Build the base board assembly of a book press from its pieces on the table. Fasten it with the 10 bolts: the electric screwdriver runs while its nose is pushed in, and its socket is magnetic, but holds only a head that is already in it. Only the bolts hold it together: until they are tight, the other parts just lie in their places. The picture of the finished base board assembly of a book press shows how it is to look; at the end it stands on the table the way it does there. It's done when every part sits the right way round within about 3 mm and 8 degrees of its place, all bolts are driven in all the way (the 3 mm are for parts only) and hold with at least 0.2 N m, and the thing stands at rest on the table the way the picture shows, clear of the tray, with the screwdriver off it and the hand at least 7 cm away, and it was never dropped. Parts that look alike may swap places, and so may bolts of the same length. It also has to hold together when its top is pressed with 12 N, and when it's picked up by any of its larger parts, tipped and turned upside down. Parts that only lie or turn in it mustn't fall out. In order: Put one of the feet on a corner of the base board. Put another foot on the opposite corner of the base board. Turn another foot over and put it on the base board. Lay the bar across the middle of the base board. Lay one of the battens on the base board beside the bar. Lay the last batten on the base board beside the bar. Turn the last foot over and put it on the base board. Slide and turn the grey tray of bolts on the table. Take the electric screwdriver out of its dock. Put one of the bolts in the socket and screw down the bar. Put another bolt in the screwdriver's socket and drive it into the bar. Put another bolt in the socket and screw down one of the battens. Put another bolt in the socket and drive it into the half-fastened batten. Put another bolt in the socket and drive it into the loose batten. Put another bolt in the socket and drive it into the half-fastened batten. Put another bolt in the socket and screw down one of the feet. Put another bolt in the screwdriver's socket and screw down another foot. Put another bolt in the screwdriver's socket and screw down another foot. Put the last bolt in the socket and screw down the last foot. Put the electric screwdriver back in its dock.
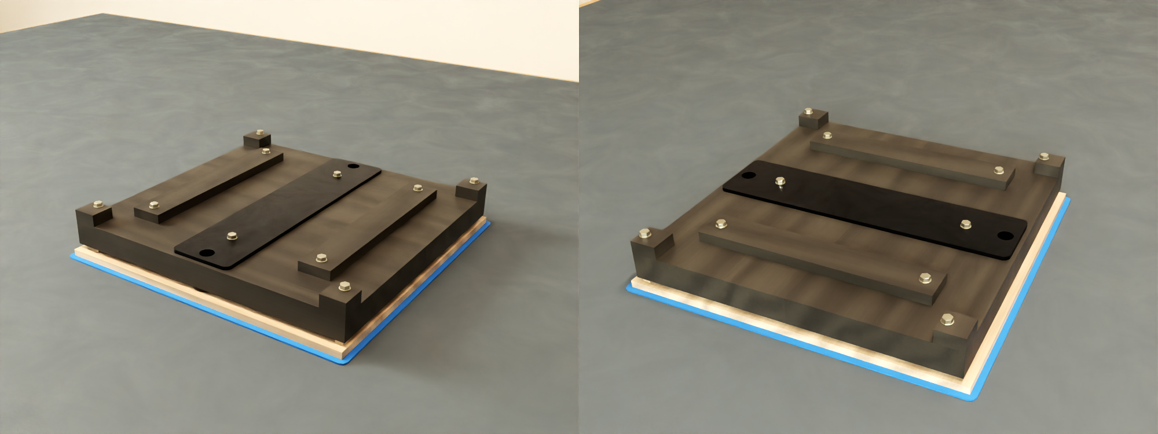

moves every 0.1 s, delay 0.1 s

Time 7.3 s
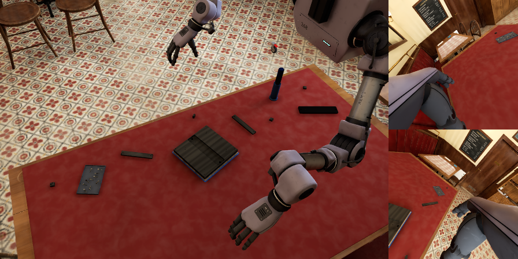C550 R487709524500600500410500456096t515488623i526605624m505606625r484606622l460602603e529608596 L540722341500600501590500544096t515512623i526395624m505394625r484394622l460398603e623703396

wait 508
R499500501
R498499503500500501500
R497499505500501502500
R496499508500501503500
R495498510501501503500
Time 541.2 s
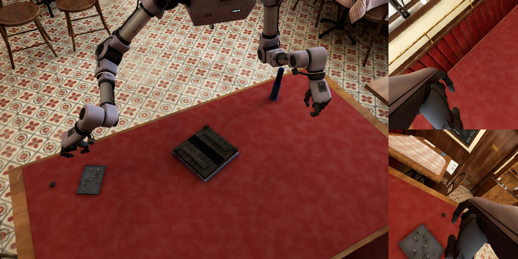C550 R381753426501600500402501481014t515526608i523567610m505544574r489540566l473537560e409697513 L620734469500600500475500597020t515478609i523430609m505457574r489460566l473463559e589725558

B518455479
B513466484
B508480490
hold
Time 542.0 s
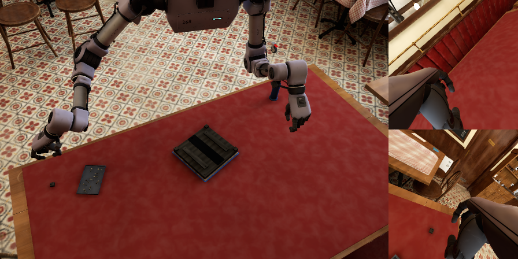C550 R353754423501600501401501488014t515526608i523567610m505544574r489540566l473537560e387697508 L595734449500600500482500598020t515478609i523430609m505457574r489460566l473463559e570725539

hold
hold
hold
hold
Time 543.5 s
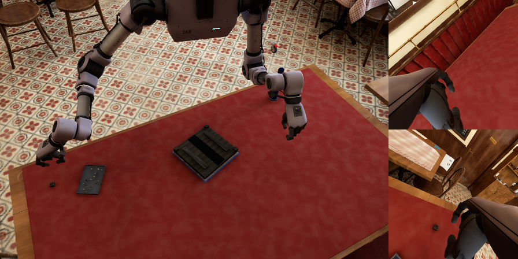C550 R353768423501600501401501488014t515526608i523567610m505544574r489540566l473537560e388710508 L595748449500600501482499598020t515478609i523430609m505457574r489460566l473463559e569737540

R500527500e492532501 L500527501e503539496
R500522500e491528501 L500521500e503537494
R500514499e490522501 L500514500e503531493
R500507499e491514501 L500507500e503522494
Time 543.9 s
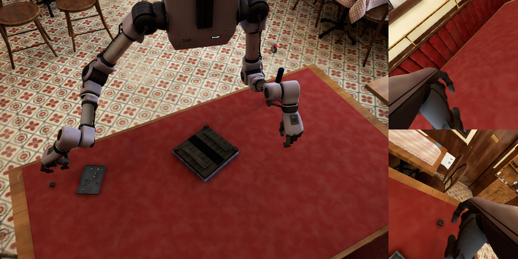C550 R353779423501600500401501488014t515526608i523567610m505544574r489540566l473537560e389721508 L595759449500600501482499598020t515478609i523430609m505457574r489460566l473463559e569747541

hold
hold
hold
hold
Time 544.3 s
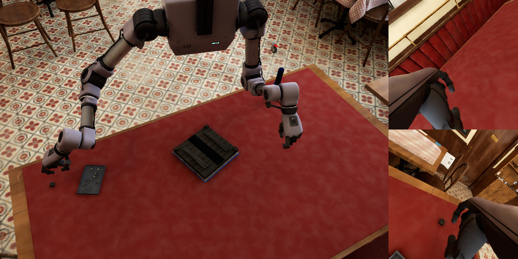C550 R353781423500600501401501488014t515526608i523567610m505544574r489540566l473537560e387724508 L595761449500600500482500598020t515478609i523430609m505457574r489460566l473463559e570753539

hold
R500500500
R499501500
R493504500500501500500
R486509500500502500500
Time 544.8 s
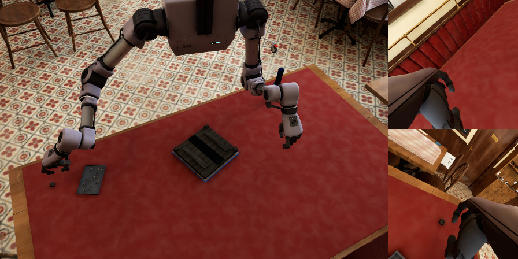C550 R353782423501600501401501488014t515526608i523567610m505544574r489540566l473537560e387725508 L595762449500600500482500598020t515478609i523430609m505457574r489460566l473463559e570753539

R478513500499503500500
R474516501499504501500
R478514501499504501500
R485509500 L500500500
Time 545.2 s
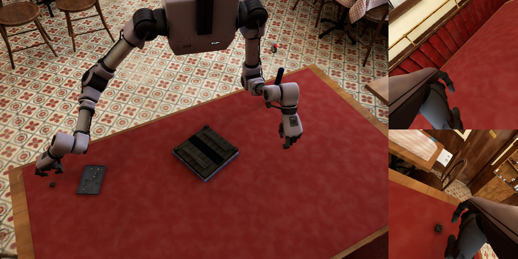C550 R343787423501600500400501493014t515526608i523567610m505544574r489540566l473537560e389726505 L595762449500600500482500598020t515478609i523430609m505457574r489460566l473463559e570753539

R492505500
hold
hold
hold
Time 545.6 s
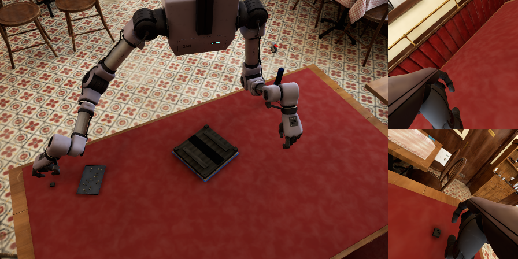C550 R340789423500600499400500494014t515526608i523567610m505544574r489540566l473537560e390726503 L595762449500600500482500598020t515478609i523430609m505457574r489460566l473463559e570753539

hold
R500500500500501500500
hold
hold
hold
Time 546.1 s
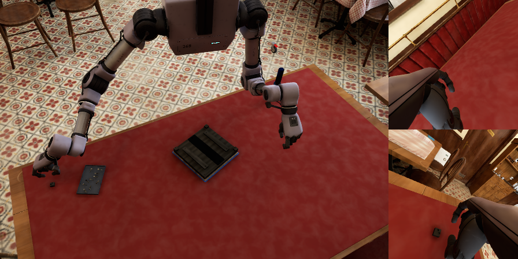C550 R340789423500600499400500495014t515526608i523567610m505544574r489540566l473537560e390726503 L595762449500600500482500598020t515478609i523430609m505457574r489460566l473463559e570753539

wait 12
R500503499
R500508496
R501514493
R501519491
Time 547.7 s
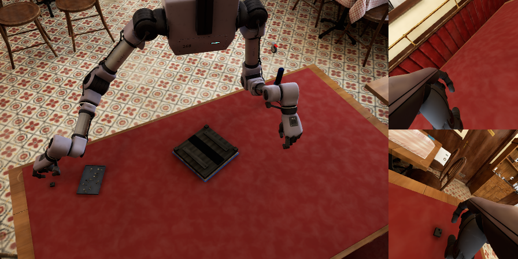C550 R340791423500600499400500495014t515526608i523567610m505544574r489540566l473537560e392727501 L595762449500600500482500598020t515478609i523430609m505457574r489460566l473463559e570753539

R501521491
R501517494
R500512498
R499509500
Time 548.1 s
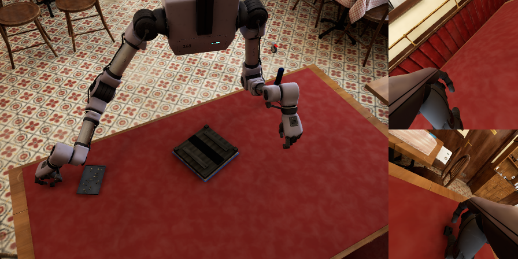C550 R341799419501600500400501495014t515526608i523567610m505544574r489540566l473537560e399731494 L595762449500600500482500598020t515478609i523430609m505457574r489460566l473463559e570753539

R500507500
R501505500
R500504500t501503500i500497500
Rt500505500i499495500
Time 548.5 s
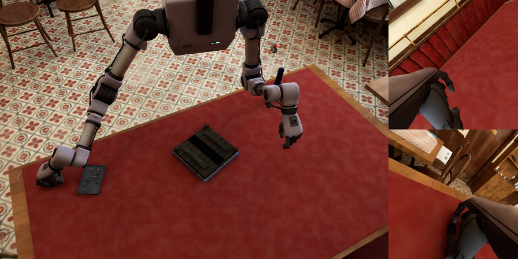C550 R340802419500600499400500495014t515526608i523567610m505544574r489540566l473537560e401731492 L595762449500600500482500598020t515478609i523430609m505457574r489460566l473463559e570753539

Rt500505500i499495500
Ri500495500
Ri499495500
Rt500498500i500499499
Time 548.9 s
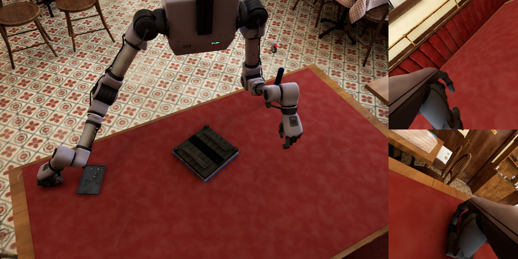C550 R340803419500600499400500495006t515531608i522561610m505544574r489540566l473537560e401732492 L595762449500600500482500598020t515478609i523430609m505457574r489460566l473463559e570753539

Rt501503498i500495497m500500499r500500498l500500498
Rt501509496i499491494m500500497r500500497
Rt502512495i499489494r500500497l500500497
Rm500500497r500500497
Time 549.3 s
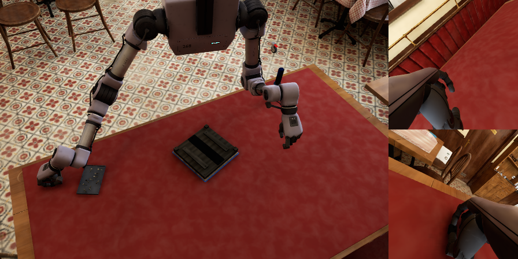C550 R340803419500600499400500495005t515531608i522558609m505544573r489540564l473537558e401732492 L595762449500600500482500598020t515478609i523430609m505457574r489460566l473463559e570753539

Rt502513495i499487493m500500497r500500497l500500498
Rm500500497r500500497l500500498
Rm500500497r500500497l500500498
Rm500500497r500501497l500500498
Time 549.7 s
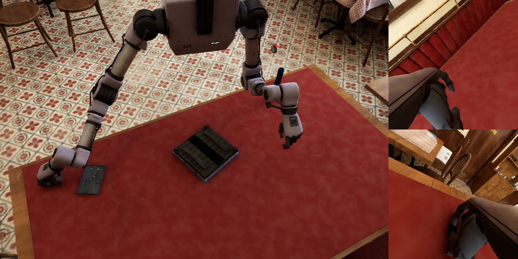C550 R340803419500600499400500495005t515531608i522558609m505544569r489540560l473537555e401732492 L595762449500600500482500598020t515478609i523430609m505457574r489460566l473463559e570753539

R500499500m500500497l500501498 L500499500
R500495500m500500497r500501498l500501498e499495501 L500495500e500495500
R500487500r500501498l500501498e500488501 L500488500e500487500
R500480500m500501498r500501499e500480500 L500480500e500480500
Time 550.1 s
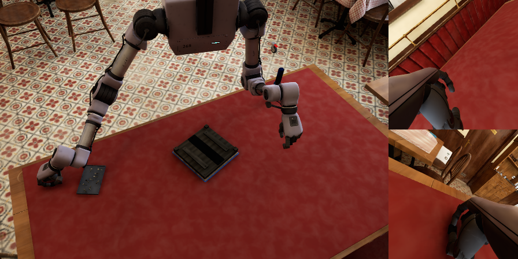C550 R340802419500600499400500495005t515531608i522558610m505544565r488541557l473538553e401731492 L595761449500600500482500598020t515478609i523430609m505457574r489460566l473463559e570752539

R500476500r500502499l500501499e501475500 L500475500e500474501
R500472500l500501499e501471500 L500472500e500470501
R500470500l500501499e501467500 L500470500e499467501
R500469500e503464499 L500469499e498463502
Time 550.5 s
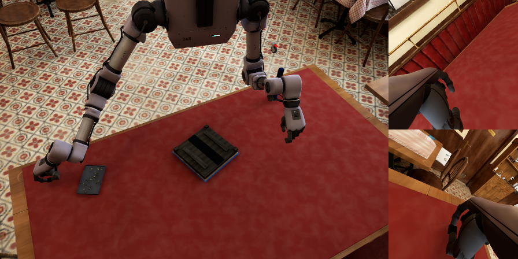C550 R340791419500600500400500495005t515531608i522558610m505545563r488543556l472539551e400721492 L595750449500600500482500598020t515478609i523430609m505457574r489460566l473463559e570743539

R500470501e504463498 L500470499e498461503
R501474501e506464497 L500474500e497461505
R501480501e508468496 L500481500e496465507
R501487501499499500500e508474495 L500487500e496471507
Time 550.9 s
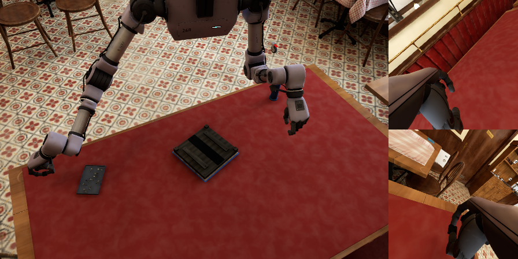C550 R340779419500600500400500496005t515531608i522558609m505545563r488543555l472540551e399711493 L595738449500600500482500598020t515478609i523430609m505457574r489460566l473463559e571733537

R500495501e507484496 Le497481506
L500499500
hold
hold
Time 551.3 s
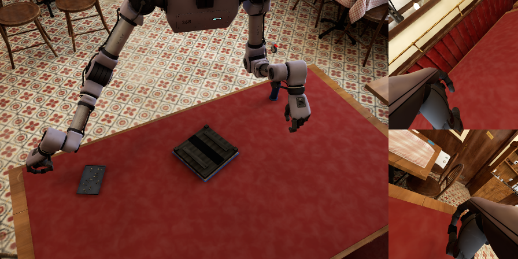C550 R340775419500600499400500495005t515531608i522558609m505545563r488543555l472540551e401704492 L595734449500600500482500598020t515478609i523430609m505457574r489460566l473463559e570725539

hold
hold
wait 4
R501500500 Lt500499500i500501500
R506499501501498498500 L499500500500500501500
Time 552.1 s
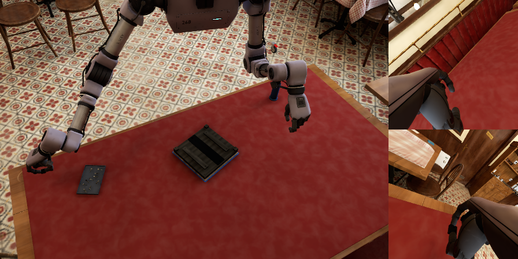C550 R340775419500600499400500495005t515531608i522558609m505545563r488543555l472540551e401704492 L595734449500600500482500598020t515478609i523430609m505457574r489460566l473463559e570725539

R514498502503495495500 L498501500500500503500t501495499i500505499m500500499r500500499l500500499
R524496504506490492500 L496502501500500505500t501491497i500508497m500500497r500500497l500500497
R534495505507487489500 L494502501500501507500t501489496i500509496m500500497
R542495507508484486500 L491503501501501509500t499502501i500497502m500500502r500500502l500500502
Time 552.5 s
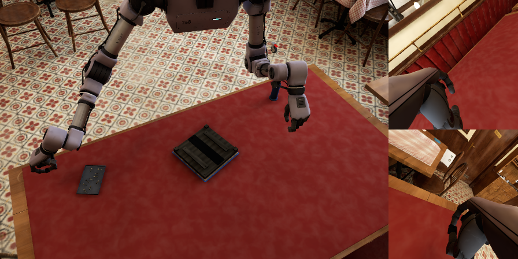C550 R347774420507600504401507487005t515531608i522558609m505545563r488543556l472540551e399704496 L594735449496600500482499598012t516473608i523435608m505457573r489460564l473463558e571725540

R547494509508482484500 L490504501501501511500r500500503l500500503
R549494509507481484500 L489505501500501512500t499507502
R548495510506481484500 L488505502500501513500i500498500
R548495510505481484500 L487505502500501515500
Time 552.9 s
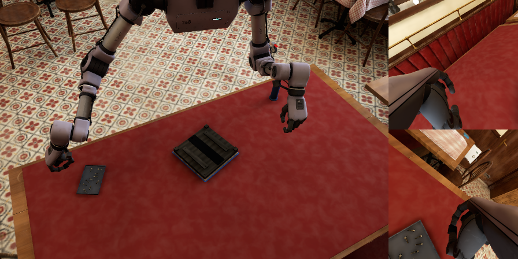C550 R366772424524595518411529465005t515531608i522558609m505545563r488543556l472540551e394704504 L589736449481598501484495599015t515474608i523433610m505457574r489460566l473463560e577724543

R548494510504481484500 L487505502500501515500
R549495511503481484500 L487506502501501515500
R548495511502481484500 L487506502501501515500
R548495511500480484500 L487506501500501515500
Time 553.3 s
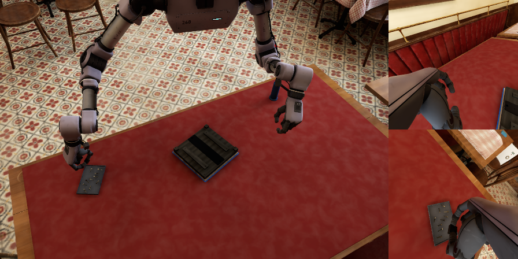C550 R388770430537587533433549445005t515531608i522558609m505545563r488543556l472540551e392702510 L582738450460592503487491599016t515476608i523432609m505457574r489460566l473463560e585722548

R548495512499481484500 L488506501500501515500
R549494513498481484500 L487506501500501515500
R549494512497481484500 L487506501500501515500
R549495511496481484500 L486506502500501515500
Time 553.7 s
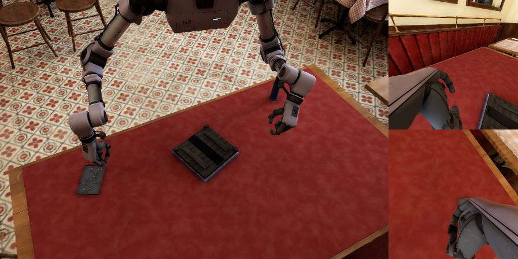C550 R410767435544578544464560429005t515531608i522558609m505545563r488543556l472540551e391703514 L576741451441580505491488599016t515476608i523432609m505457574r489460566l473463560e590720552

R551495512495482483500 L487506502500501515500
R551494513493482483500 L487507501500501514500
R549493513492482483500 L486507501501501514500
R549493512491483483500 L485507501501501515500
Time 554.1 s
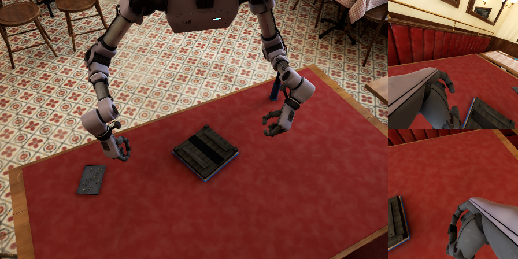C550 R431764441548571551500558419005t515531608i522558609m505545563r488543556l472540551e395706518 L569743452425566506496486599016t515476608i523432609m505457574r489460566l473463560e592719554

R550494512489483483500 L486506501500501515500
R551494513487483483500 L487507502500501515500
R548494512487485483500 L487507502501501514500
R548493511485486483500 L486507502501501514500
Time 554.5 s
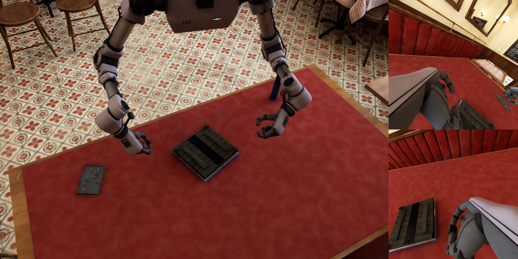C550 R450762446550568553530544415005t515531608i522558609m505545563r488543556l472540551e402712522 L563745452413549508500485599016t515476608i523432609m505457574r489460566l473463560e591719554

R549493511483486482500 L486507501500501514500
R548493512482488482500 L486508502500501514500
R546493511482489482500 L486508501501501515500
R542493509481491483500 L485507501501501515500
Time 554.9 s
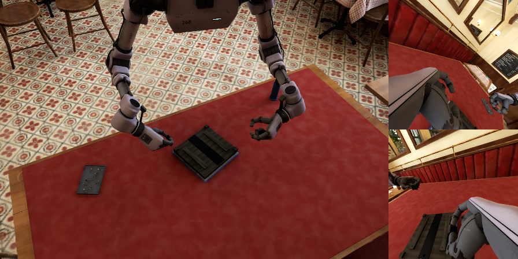C550 R474758452558566547558507419005t515531608i522558609m505545563r488543556l472540551e414718527 L556748453404527510506484599016t515476608i523432609m505457574r489460566l473463560e588721553

R541493508480492483500 L485507501500501514500
R540494509479494484500 L485508502501501514500
R537495508479496484500 L485507502501501514500
R535495506479497484500 L485507502501501514500
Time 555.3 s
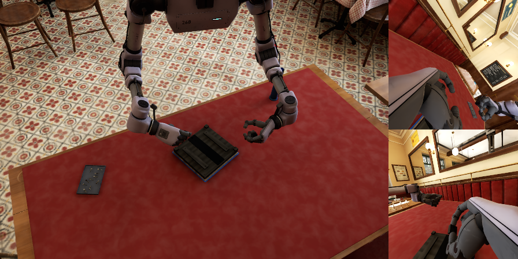C550 R493755455568564536565469431005t515531608i522558609m505545563r488543556l472540551e427723532 L549750454401505511510485598016t515476608i523432609m505457574r489460566l473463560e583723549

R534494505478499484500 L484507502500501514500
R531494504478501484500t503513494 L483507502500501514500
R530494504477502484500 L481508502501501513500
R526494502477504485500 L480506503501501509500
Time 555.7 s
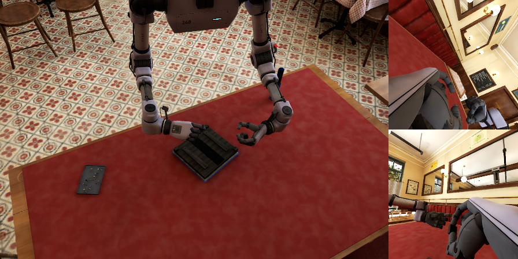C550 R509753457582554517554434448005t515531608i522558609m505545563r488543556l472540551e438724535 L542752455402483513515488598016t515476608i523432609m505457574r489460566l473463560e578724545

R524494501478506485500 L481503503
R520496502480507486500 L483502503500500501500
R516497501482507488500 L486502502
R511497500486506491500 L490501502
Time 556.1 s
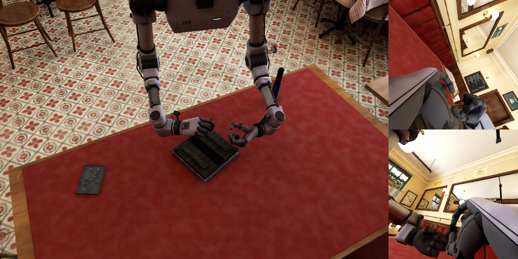C550 R519750457592540498537413467005t515531608i522558609m505545563r488543556l472540551e446725536 L535753456404475513517488598016t515476608i523432609m505457574r489460566l473463560e571725544

R507498500491504494500 L494500501
R504499500495502497500 L497500501
L499500500
hold
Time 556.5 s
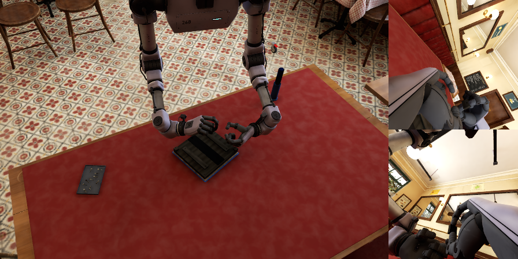C550 R523749457595527484524405482005t515531608i522558609m505545563r488543556l472540551e449725535 L531754457404475513517488598016t515476608i523432609m505457574r489460566l473463560e569726545

hold
hold
hold
hold
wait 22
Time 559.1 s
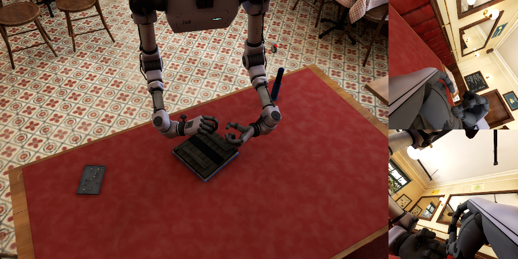C550 R523748457595527484524404482005t515531608i522558609m505545563r488543556l472540551e449725535 L531754456404475513517488598016t515476608i523432609m505457574r489460566l473463560e569726545

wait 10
Rt503513495
hold
hold
Rt503513494
